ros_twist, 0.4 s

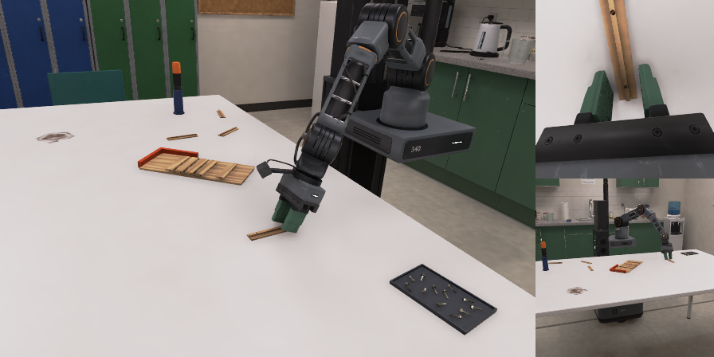R 319 -550 19, 2 -42 -91, -100 -5 0, 33. Base. Camera 991 -933 469, -82 41 -41, 43 90 3

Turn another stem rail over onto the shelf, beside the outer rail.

twist: {linear: {x: 0.000, y: -0.001, z: 0.002}, angular: {x: 0.00, y: 0.00, z: 0.00}}
gripper: {position: 0.019}
cmd_vel: {linear: {x: 0.000, y: 0.000}, angular: {z: 0.000}}
